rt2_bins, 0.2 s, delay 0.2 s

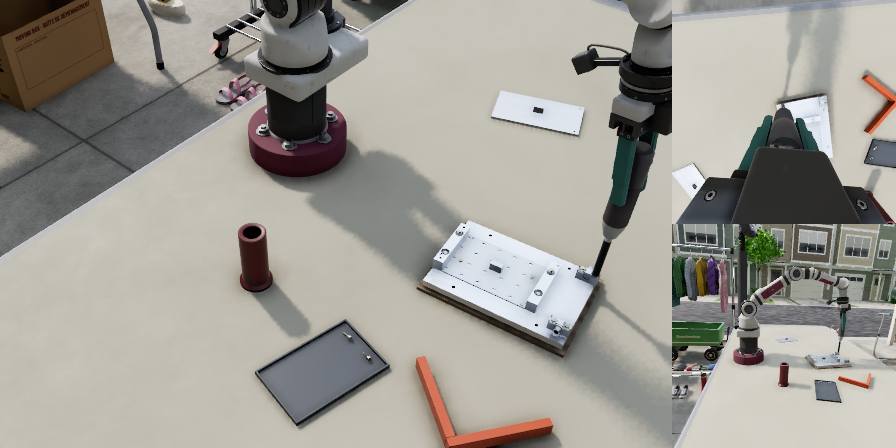R 548 16 198, 13 -3 -99, -17 -99 0, 33. Camera 716 -785 821, -45 57 -69, 77 63 1

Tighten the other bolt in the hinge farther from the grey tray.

0 128 128 128 128 128 128 255
